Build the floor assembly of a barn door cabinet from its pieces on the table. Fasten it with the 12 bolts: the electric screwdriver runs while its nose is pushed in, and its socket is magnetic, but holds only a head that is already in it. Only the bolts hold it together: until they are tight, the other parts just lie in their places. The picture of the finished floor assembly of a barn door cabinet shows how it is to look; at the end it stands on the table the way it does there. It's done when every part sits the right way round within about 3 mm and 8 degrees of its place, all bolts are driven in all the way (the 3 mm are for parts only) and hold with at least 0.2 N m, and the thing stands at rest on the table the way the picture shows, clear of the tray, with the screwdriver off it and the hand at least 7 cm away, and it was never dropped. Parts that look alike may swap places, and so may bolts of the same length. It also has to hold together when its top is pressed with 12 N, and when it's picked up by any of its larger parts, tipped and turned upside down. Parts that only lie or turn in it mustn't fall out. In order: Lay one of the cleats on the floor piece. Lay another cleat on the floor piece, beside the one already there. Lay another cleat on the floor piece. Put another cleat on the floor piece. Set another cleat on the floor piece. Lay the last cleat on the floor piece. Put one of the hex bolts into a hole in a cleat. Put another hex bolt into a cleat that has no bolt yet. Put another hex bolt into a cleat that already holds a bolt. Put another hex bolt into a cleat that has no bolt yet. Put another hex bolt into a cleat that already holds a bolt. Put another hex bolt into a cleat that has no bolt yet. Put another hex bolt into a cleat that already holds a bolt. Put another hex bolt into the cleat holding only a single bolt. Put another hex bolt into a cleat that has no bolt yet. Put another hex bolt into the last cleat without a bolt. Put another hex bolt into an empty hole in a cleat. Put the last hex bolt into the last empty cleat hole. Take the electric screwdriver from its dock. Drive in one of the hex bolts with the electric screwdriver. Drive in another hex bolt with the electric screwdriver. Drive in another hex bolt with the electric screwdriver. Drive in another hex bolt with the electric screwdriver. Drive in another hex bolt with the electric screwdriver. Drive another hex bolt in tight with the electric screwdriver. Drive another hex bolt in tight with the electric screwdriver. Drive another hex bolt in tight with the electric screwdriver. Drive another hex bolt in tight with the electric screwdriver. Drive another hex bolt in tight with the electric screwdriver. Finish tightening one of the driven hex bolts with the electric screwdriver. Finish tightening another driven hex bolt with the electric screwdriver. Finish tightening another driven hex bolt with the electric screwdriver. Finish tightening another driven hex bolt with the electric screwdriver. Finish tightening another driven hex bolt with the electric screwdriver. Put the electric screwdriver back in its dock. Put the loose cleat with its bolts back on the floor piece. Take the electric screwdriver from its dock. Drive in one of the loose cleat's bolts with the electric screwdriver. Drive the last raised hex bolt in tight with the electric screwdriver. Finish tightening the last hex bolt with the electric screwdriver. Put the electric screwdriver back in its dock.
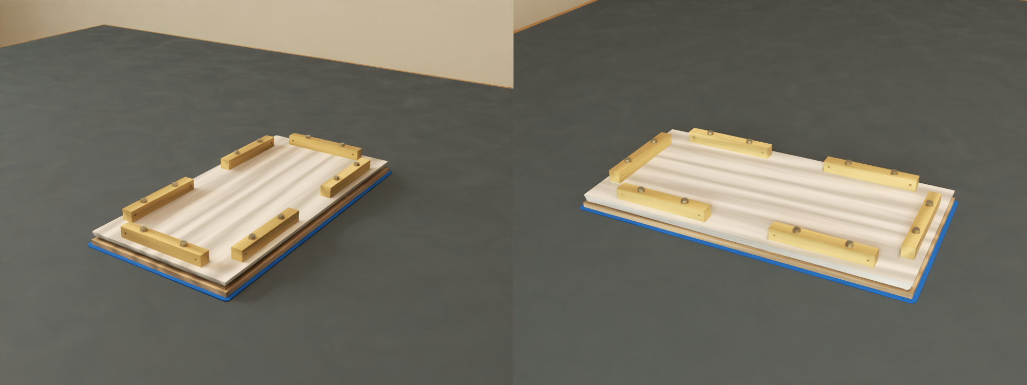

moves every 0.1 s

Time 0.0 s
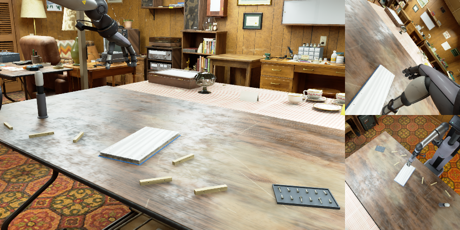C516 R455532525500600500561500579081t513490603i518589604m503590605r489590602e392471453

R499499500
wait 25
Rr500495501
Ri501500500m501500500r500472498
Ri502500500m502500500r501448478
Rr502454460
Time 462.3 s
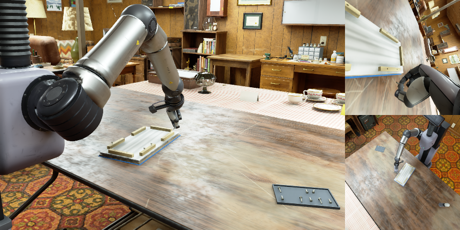C516 R503590535528596505478502598000t515534590i516545591m506536559r492534552e477498459

R491499527505486481500
R492501523505483483500
R493502520506481485500
R494503517506480486500
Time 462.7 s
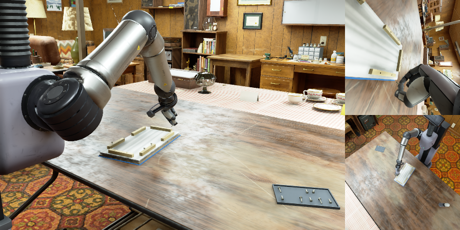C516 R502589543545588515464503593000t515534590i516545591m506536559r492534552e479502461

R495503514507480487500
R495503512507480488500
R495503509508479489500
R496504507508479490500
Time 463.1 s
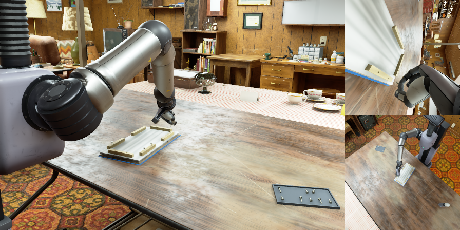C516 R500590549552579533443503582000t515534590i516545591m506536559r492534552e488508458

R497504505508479491500
R498504503508480492500
R499503502507484494500
R499502501505488495500
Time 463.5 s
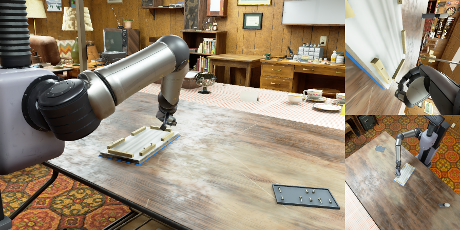C516 R500592551550571550427503568000t515534590i516545591m506536559r492534552e499516453

R499501500503492497500
hold
hold
hold
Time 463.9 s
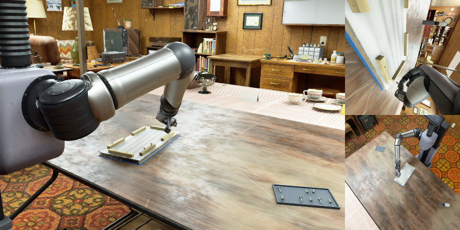C516 R500592551548568555423503563000t515534590i516545591m506536559r492534552e502519452

hold
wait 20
R499500500501500500500
R498502499505501497500
R498504499510501493500
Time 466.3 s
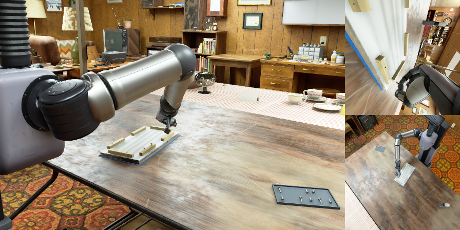C516 R499592552549566557423502563000t515534590i516545591m506536559r492534552e502520451

R497506498515501490500e522538482
R497507498518501487500
R498507497519501486500
R498506497519501486500
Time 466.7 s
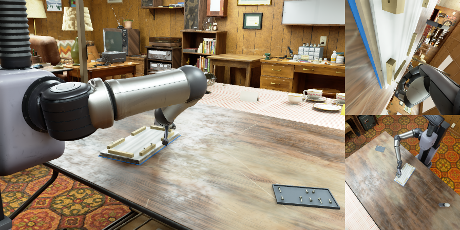C516 R499594551557548567424501565000t515534590i516545591m506536559r492534552e508532446

R498504497515501489500
hold
hold
hold
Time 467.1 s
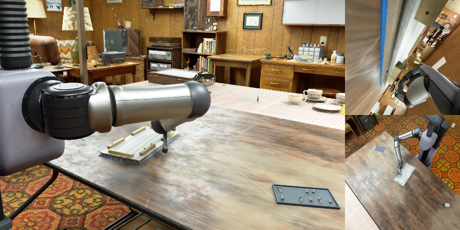C516 R499595551561537571424500565000t515534590i516544591m506536559r492534552e511541443

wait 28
R499500500
R500501500
R500502500
R500502500
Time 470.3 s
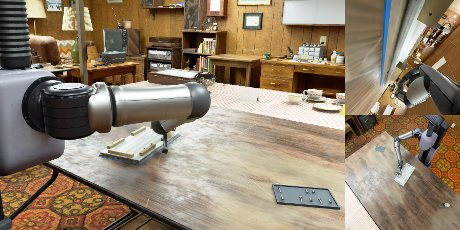C516 R499595551561536571424500565000t515534590i516544591m506536559r492534552e511542443

R500502500
R499503500
R499503500
R498503500
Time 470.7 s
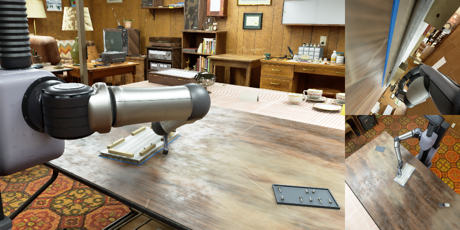C516 R499596551561536571424500565000t515534590i516545591m506536559r492534552e511543443

R499502500
hold
hold
R499500500
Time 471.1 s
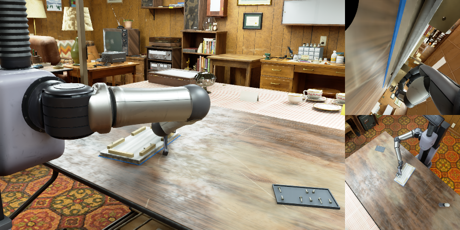C516 R499597551561536571424500565000t515534590i516544591m506536559r492534552e510543443

hold
hold
hold
hold
